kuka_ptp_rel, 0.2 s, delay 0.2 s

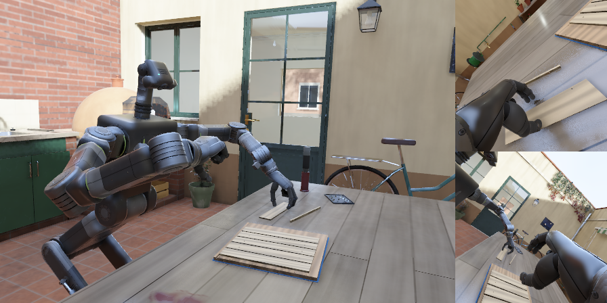R joints 74 52 -36 72 143 -88 -65, 517 -255 1030, 0 71 -71, 0 71 71, 51, tips 15 14 124, 24 80 125, 6 79 125, -10 40 66, -22 39 59. L joints 102 67 -107 112 53 -53 60, 531 306 788, 0 0 -100, -100 0 0, 46, tips 15 -16 124, 24 -77 126, 6 -78 125, -10 -40 66, -22 -39 60. Torso joints 182. Base. Camera 952 -1019 1198, -45 88 -14, 89 46 3

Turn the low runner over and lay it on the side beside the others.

R: PTP_REL {A1 0.01, A2 -0.02, A3 -0.01, A4 -0.07, A5 0.00, A6 -0.04, A7 -0.03}
L: GRIP(72.5)
